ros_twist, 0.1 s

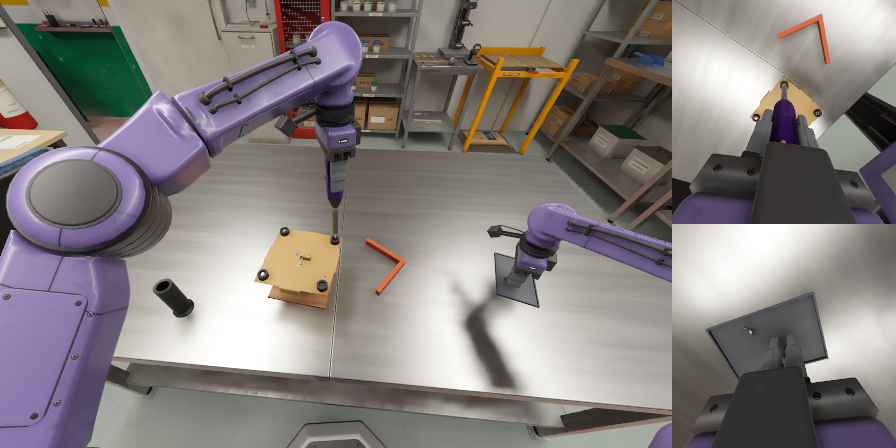R 465 -497 17, -6 -10 -99, -84 54 0, 11. L 555 -21 289, 0 0 -100, -97 -25 0, 34. Base. Head -3 45. Camera 132 -4 584, 71 -3 -71, -5 -100 0

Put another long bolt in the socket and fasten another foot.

right_twist: {linear: {x: 0.000, y: 0.000, z: 0.000}, angular: {x: 0.00, y: 0.00, z: 0.00}}
right_gripper: {position: 0.011}
left_twist: {linear: {x: -0.002, y: 0.004, z: -0.017}, angular: {x: 0.00, y: 0.00, z: 0.00}}
left_gripper: {position: 0.024}
cmd_vel: {linear: {x: 0.000, y: 0.000}, angular: {z: 0.00}}
head: {pan: 0.00, tilt: 0.00}
